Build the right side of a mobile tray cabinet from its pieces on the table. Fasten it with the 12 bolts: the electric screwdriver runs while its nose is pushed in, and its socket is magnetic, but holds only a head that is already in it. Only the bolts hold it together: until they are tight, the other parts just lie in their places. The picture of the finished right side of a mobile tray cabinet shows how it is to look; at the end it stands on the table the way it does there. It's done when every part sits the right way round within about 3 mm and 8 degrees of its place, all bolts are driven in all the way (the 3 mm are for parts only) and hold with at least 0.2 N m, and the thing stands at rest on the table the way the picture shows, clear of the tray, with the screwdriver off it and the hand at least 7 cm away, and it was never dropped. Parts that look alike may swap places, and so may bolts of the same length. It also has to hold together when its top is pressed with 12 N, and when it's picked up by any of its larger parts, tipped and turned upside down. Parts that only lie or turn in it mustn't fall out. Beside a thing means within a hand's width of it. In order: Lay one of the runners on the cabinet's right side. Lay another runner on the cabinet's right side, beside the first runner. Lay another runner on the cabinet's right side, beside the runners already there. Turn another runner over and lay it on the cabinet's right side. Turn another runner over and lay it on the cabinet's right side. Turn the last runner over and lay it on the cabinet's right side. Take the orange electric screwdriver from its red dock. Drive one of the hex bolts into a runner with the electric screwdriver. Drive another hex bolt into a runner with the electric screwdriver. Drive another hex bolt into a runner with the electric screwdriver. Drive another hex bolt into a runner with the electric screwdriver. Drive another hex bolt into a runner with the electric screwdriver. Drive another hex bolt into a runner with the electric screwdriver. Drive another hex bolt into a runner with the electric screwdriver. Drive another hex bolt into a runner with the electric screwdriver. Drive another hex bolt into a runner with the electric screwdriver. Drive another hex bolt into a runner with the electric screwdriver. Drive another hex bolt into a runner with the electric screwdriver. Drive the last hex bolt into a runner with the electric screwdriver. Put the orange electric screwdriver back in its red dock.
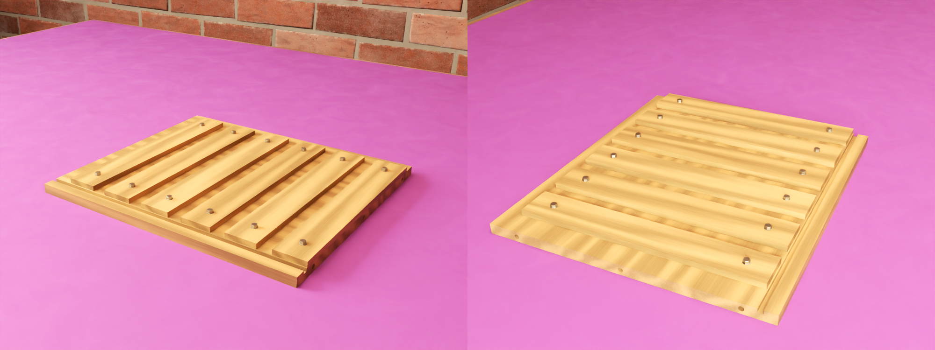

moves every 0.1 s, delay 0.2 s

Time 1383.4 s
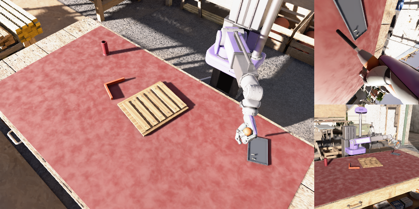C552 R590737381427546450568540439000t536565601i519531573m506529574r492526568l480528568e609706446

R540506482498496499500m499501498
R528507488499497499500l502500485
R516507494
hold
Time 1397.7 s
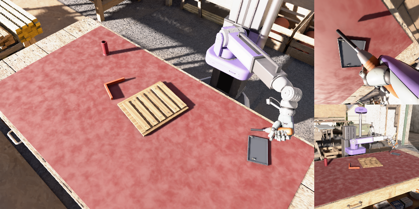C552 R635749393443524422549587491000t536565602i519531573m506529574r491526568l480527568e647716457

R515507508508485503500
R512505507506488502500
R509503505504492501500
R506501503503496500500
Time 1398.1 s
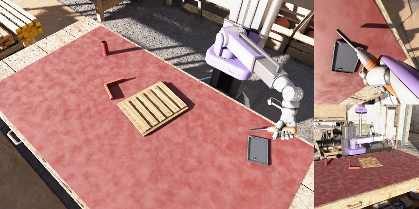C552 R642753395457529415544589509000t536565602i519531573m506529574r491526568l480527568e648716458

R502500502502498500500i501500493
R500499501
hold
hold
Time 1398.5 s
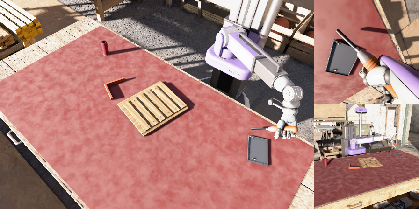C552 R645755396463532413541590516000t536565602i519532574m506529574r492526568l480527568e649716458

hold
hold
hold
hold
Ri501499493r500501487
hold
Rt498503499
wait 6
Rr501502487
hold
Rm500501498
hold
Rr500501487
R500498500m500500498
R501500496501500501500
R503503490502500503500
R504506482503500505500
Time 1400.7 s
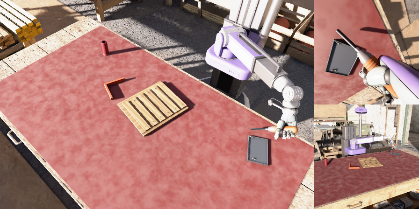C552 R645755395463532413541590516000t536565602i519532574m505529574r492526568l480527568e649716457

R505508477504500506500r499501487
R504508475504500506500m500499498
R503508478503500505500t497503498
R502504486502500503500
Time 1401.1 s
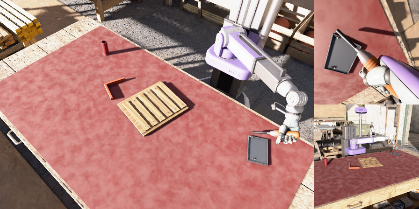C552 R646757389461533414536591518000t536565602i519532574m505529574r492526568l480527568e652718450

R501502494
R499501500
R498503502
R498503503
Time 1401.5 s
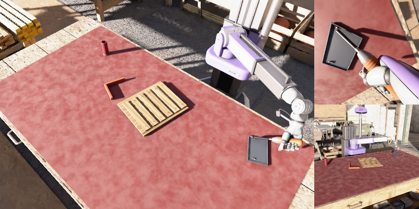C552 R648760383460533415532593521000t536565602i519532574m505529574r491526568l480527568e655720442

R499503502r500501487
R499502502i501499492
R500501502
R500500503t498503498
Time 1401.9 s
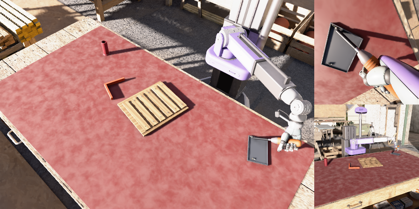C552 R647762383460533415532593520000t536565602i519532574m505529574r491526568l480527568e655722443

R500500504
R500499504
hold
hold
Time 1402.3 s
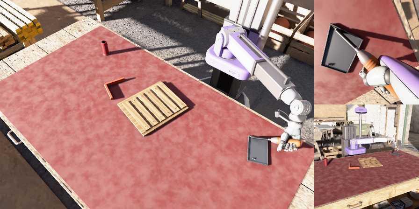C552 R647762384460533415531593521000t536565601i519531573m505529574r491526568l480527568e655722443

Rt499503499r501502487
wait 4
Rr500501487
hold
R500498502m501500498
R500498503
R500498503i501499493
R500498503m500500498r500501487
hold
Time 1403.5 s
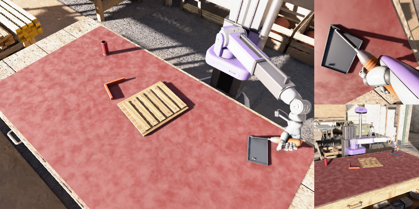C552 R647762384460533414531593521000t536565602i519531574m506529574r492526568l480527568e655722444

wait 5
R500499502m499500498
R500500501t498504498r499501487l503501486
hold
R498500501
R497500502i501500492
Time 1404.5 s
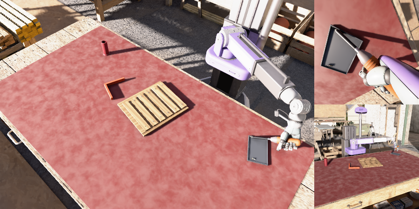C552 R647762384460533414531593521000t536565602i519531574m505529574r491526568l480528568e655722444

R496499502
R496499502m501500498r500501487
hold
R497500502501500498500l502500485
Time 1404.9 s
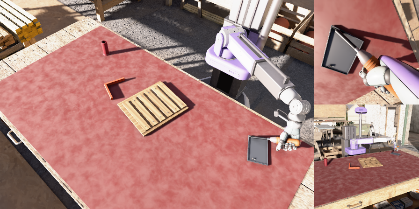C552 R646763385460533415531593522000t536565602i519531574m505529574r491526568l480528568e654722444

R499502502506497496500
R500503503509494494500t498504497r501502487
R500502502507495495500
hold
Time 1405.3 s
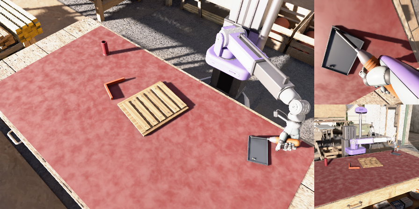C552 R646763385461536415532592525000t536565602i519531574m506529574r491526568l480527568e653721443

hold
hold
Rm500500498
hold
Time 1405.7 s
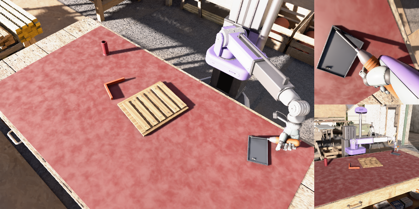C552 R647764385466543417534589532000t536566601i519531573m506529574r492526568l480527568e652720441

Rt498503499
Rl503501485
R499499501r500501487
R503498500
R505499500502498497500
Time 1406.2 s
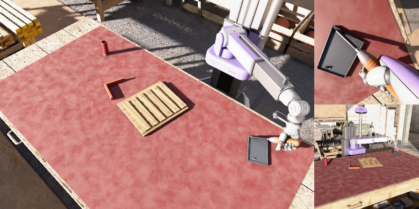C552 R647764385466543417534589532000t536565601i519531573m506529574r492526568l480527568e652720441

R506502501508495494500
R503503503510494493500
R499501503507496495500
R497499503
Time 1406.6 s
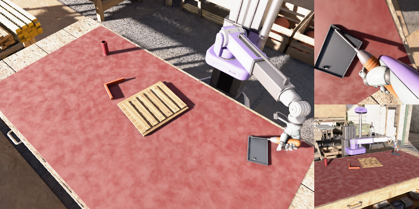C552 R649765385471550419535585539000t536565602i519531573m506529574r492526568l480528568e650719437

R497499503l502500485
R498500503502499498500t498504498m499500498
R500501504507496495500
R502500503509495494500
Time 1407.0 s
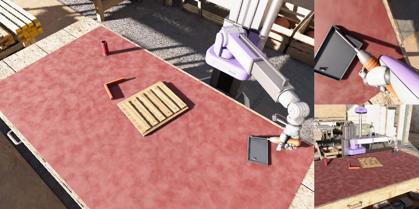C552 R649766385474554420536582544000t536565602i519531573m506529574r492526568l480528568e649718437

R505500501m500500498
R506500500505497496500
R507502502509495494500i500499493
R503502504511494493500m501500498
